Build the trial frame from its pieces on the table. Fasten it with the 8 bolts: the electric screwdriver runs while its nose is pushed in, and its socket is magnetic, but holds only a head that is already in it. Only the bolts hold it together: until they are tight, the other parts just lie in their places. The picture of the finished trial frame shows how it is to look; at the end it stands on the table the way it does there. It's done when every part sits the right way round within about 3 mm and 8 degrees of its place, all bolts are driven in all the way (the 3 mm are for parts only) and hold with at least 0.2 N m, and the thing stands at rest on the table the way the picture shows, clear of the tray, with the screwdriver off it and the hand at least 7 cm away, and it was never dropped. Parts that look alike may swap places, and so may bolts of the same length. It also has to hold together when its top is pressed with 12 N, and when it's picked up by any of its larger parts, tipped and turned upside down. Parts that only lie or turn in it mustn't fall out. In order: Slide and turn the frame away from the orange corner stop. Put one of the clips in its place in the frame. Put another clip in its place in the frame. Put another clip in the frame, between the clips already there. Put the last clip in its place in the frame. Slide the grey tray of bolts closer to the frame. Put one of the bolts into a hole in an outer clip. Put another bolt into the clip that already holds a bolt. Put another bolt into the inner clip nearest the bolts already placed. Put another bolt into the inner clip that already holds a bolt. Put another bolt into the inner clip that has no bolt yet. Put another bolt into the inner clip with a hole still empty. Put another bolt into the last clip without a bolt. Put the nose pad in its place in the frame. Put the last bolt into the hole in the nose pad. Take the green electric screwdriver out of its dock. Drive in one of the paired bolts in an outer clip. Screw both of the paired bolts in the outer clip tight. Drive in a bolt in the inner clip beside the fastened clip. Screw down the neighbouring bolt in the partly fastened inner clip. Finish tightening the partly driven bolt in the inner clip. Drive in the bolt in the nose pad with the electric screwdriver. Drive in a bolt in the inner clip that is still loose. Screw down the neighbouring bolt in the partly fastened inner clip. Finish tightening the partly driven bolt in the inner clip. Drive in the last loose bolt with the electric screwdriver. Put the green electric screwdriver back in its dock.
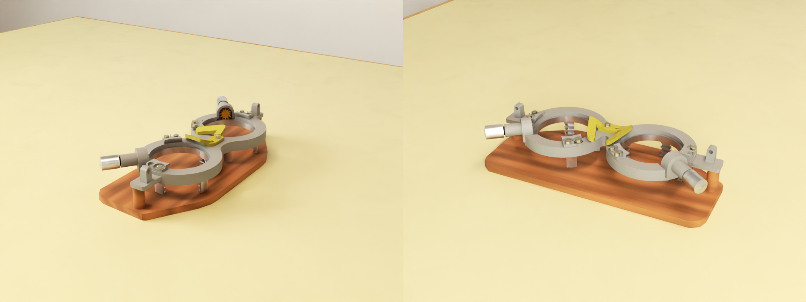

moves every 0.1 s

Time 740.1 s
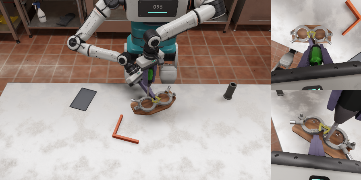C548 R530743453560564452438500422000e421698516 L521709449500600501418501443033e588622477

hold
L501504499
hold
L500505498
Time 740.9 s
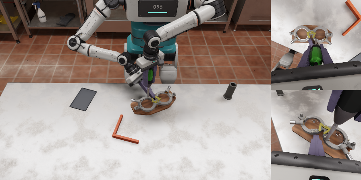C548 R530743453560564452438500422000e421698516 L522710449500600500418501443033e588623477

L500504500
hold
L500505500
hold
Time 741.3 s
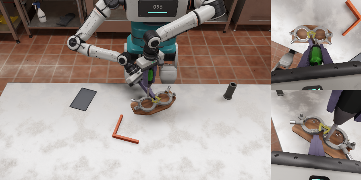C548 R530743453560564452438500422000e421698516 L522710449500600500418501443033e588623477

L500506500
hold
hold
hold
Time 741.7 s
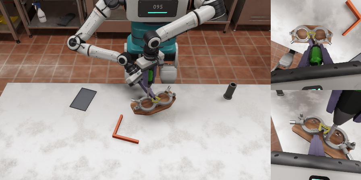C548 R530743453560564452438500422000e421698516 L522710449500600500418501443033e588623477

hold
hold
hold
hold
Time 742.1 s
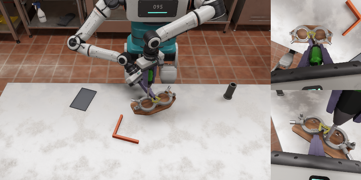C548 R530743453560564452438500422000e421698516 L522710449500600500418501443033e588623477

hold
hold
hold
hold
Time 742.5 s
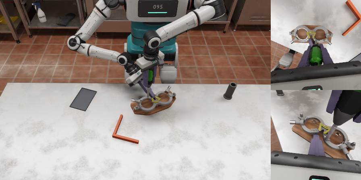C548 R530743453560564452438500422000e421698516 L522710449500600500418500443033e588623477

hold
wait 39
L500502500
L500500500
L500496499
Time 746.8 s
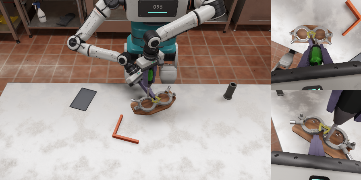C548 R530743453560564452438500422000e421698516 L522710449500600500418501443033e588622477

L499492499
L498488497
L496487494
L492492487
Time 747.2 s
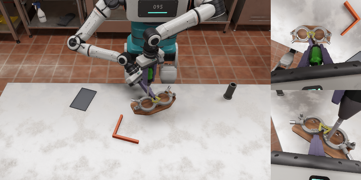C548 R530743453560564452438500422000e421698516 L521706448500600501418501443033e587622478

L489495479
L487498474
L486499473
L488500477
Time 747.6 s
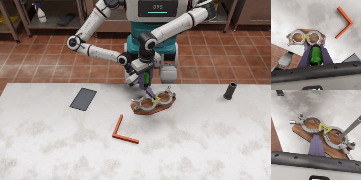C548 R530743453560564452438500422000e421698516 L515704438500600502418501443033e578627477

L492500483
L496500490
hold
hold
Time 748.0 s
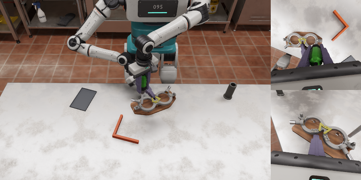C548 R530743453560564452438500422000e421698516 L513704433500600501418501443033e573630478

hold
hold
hold
hold
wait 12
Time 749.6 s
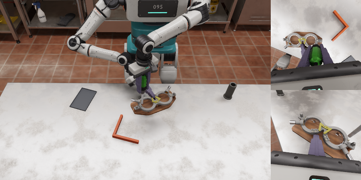C548 R530743453560564452438500422000e421698516 L513704433500600501418501443033e573630478

hold
hold
hold
hold
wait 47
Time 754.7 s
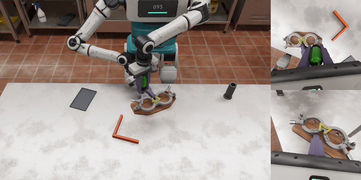C548 R530743453560564452438500422000e421698516 L513704433500600501418501443033e573630478

hold
hold
hold
hold
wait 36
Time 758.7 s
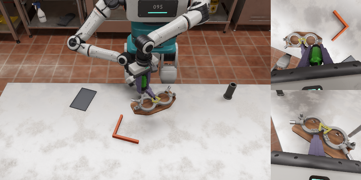C548 R530743453560564452438500422000e421698516 L513704433500600501418501443033e573630478

hold
hold
hold
hold
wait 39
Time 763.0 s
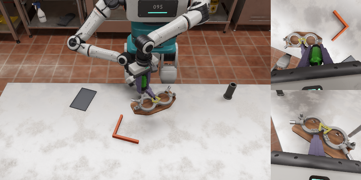C548 R530743453560564452438500422000e421698516 L513704433500600501418501443033e573630478

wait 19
L499500499
L497501498
L495502498
L495504497
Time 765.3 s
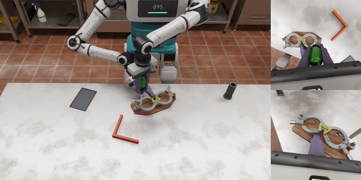C548 R530743453560564452438500422000e421698516 L512705433500600501418501443033e571630478

L497505497
L498505499
L499503499
hold
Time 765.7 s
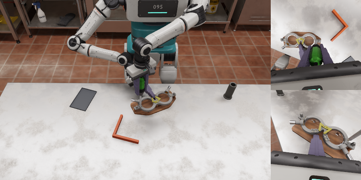C548 R530743453560564452438500422000e421698516 L511707433501600501418501443033e570632478

L500500499
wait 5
L500501500
L500502500
L500503499
hold
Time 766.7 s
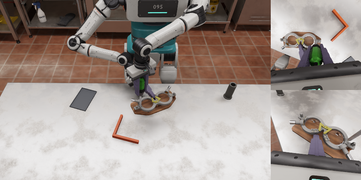C548 R530743453560564452438500422000e421698516 L511708433500600501418501443033e570632478

L500501499
hold
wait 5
L499501499
L499502499
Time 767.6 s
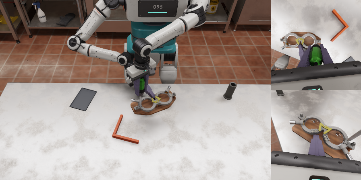C548 R530743453560564452438500422000e421698516 L511708433501600501418501443033e570633478

hold
L500502499
hold
L500502500
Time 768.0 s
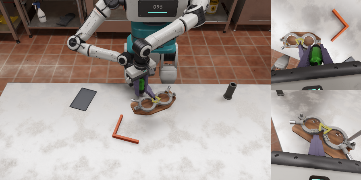C548 R530743453560564452438500422000e421698516 L511709433501600501418501443033e570633478

L500503499
L500504499
hold
L500504499
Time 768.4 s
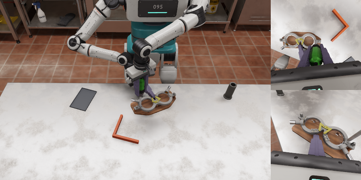C548 R530743453560564452438500422000e421698516 L511709433500600501418501443033e570633478

hold
L500504499
L500504499
L500505499
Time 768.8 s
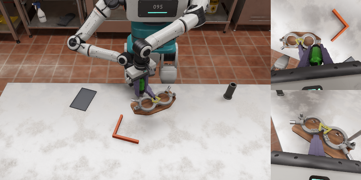C548 R530743453560564452438500422000e421698516 L511709433500600501418501443033e570633478

hold
hold
hold
L500504500
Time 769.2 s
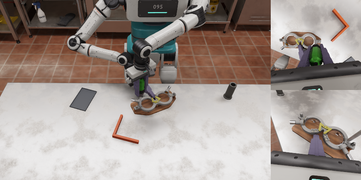C548 R530743453560564452438500422000e421698516 L511709433500600501418501443033e570633478

hold
hold
L500504499
hold
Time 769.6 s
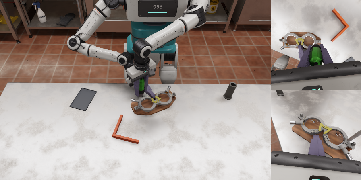C548 R530743453560564452438500422000e421698516 L511709433500600501418501443033e570633478

hold
hold
hold
hold
